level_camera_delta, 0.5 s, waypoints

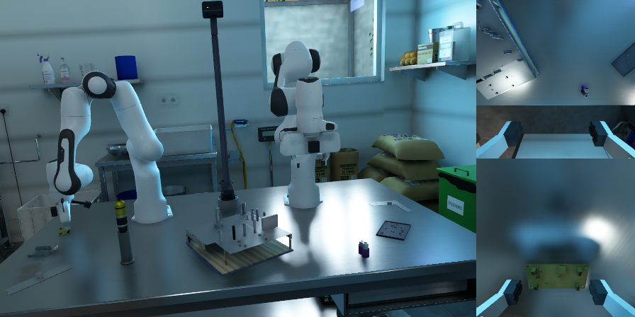R -781 536 1438, 0 100 1, 44 1 -90, 80. L 230 270 1166, 0 100 0, 99 0 10, 80. Camera 572, -1 20 98, 100 6 0

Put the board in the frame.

R501520499499500500500 L500500500
